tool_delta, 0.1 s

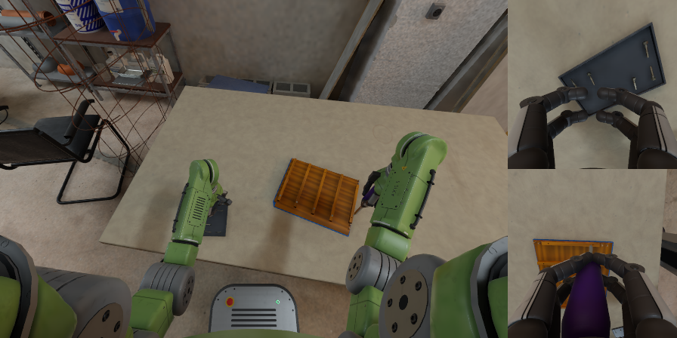R 387 639 306, -1 100 -2, -34 -2 -94, 0, tips 20 -5 142, 18 7 144, -18 11 145, -18 -19 146. L -161 788 352, -4 100 2, -52 -1 -85, 11, tips 18 13 130, 18 -14 130, -18 -13 130, -18 13 130. Base. Head 0 56. Camera 1576, 0 83 56, 100 0 0

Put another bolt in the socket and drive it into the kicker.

R500499501500500500501t498509495i500478488m500477487r500529487 L500500500500500500501t500500500i500500500m500499500r500501500 B500500500
